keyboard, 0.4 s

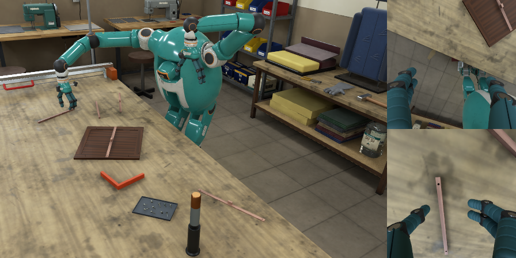R -672 844 1809, 5 100 -3, 81 -6 -58, 70, tips 0 -50 146, 12 37 139, -12 37 139. L 6 550 1569, 0 100 0, -80 0 61, 126, tips 0 75 145, 12 -74 147, -12 -74 147. Base. Camera 890, 2 47 88, 100 -5 0

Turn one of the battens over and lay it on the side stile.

R> a12 w15 i1 j2 x29 thumb 0 13 -14 index 0 -11 -3 middle 0 -11 -3
